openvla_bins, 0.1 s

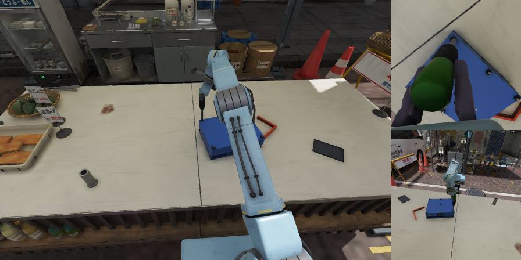R 44 -179 933, -27 57 78, 35 -70 63, 30. Base. Camera 806, 0 -70 -72

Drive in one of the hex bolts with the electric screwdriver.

128 128 128 128 128 128 0 128 128 128
